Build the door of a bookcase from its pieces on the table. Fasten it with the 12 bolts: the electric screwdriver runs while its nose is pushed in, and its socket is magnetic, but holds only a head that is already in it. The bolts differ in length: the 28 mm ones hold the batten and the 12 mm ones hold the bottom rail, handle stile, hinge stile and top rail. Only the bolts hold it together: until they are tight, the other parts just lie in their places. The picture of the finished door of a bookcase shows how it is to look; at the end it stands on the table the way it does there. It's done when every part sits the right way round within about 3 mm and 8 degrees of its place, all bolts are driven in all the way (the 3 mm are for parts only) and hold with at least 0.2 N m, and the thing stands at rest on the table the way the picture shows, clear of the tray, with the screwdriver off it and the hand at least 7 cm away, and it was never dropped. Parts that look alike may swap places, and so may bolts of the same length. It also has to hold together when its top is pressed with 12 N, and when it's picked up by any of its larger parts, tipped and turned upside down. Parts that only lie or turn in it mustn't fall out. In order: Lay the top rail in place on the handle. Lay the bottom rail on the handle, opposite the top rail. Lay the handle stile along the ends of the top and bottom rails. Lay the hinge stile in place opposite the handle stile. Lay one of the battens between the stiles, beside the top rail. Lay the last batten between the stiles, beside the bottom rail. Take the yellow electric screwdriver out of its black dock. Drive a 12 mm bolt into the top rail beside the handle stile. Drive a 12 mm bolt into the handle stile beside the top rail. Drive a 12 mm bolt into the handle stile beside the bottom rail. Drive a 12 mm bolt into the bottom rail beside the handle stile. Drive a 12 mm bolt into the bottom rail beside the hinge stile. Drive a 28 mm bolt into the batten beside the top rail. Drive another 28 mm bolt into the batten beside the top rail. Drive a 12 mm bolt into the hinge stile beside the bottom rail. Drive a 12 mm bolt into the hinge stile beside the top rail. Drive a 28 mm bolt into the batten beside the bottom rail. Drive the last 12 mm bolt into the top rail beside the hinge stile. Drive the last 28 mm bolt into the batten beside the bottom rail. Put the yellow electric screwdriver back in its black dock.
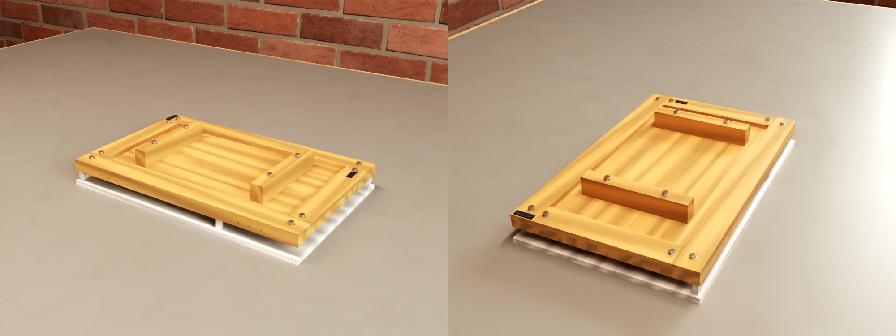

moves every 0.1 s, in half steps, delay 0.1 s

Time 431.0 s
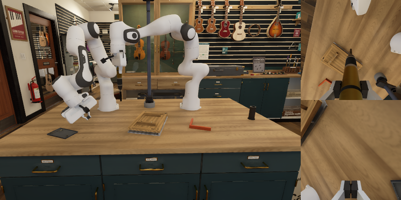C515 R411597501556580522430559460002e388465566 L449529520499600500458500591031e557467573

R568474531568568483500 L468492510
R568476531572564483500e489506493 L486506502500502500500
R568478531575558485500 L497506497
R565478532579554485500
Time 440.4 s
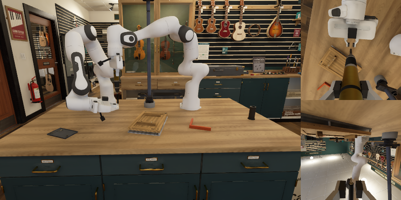C515 R441584516592519534465501594016e384471559 L452535521499600500459500591031e559466574

R432520458470494526500 L563520545
R422528445459490536493 L572528555
R419530435453484542500 L578532561
R416530434453482544500 L582532560
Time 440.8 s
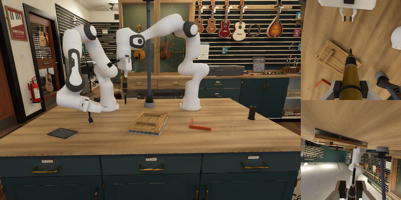C515 R425590505581549531456517588015e386468561 L467541532498600500459500591031e569458588

R412530435454480546500 L582530560
R412530435454478548500 L582530560
R412530435456474547500 L576532560
R412528435461472548500 L567534559
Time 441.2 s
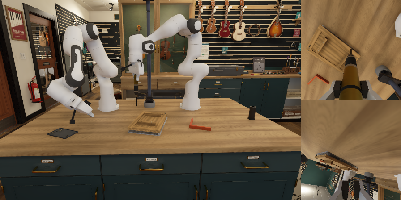C515 R409595493559577523438526574008e388468561 L482547543498600499459500591031e579454605

R412526435464472551500 L547536550
R412524435466470553500 L523536541
R418524440471470549500 L507530529
R429524447476474543500 L498522520
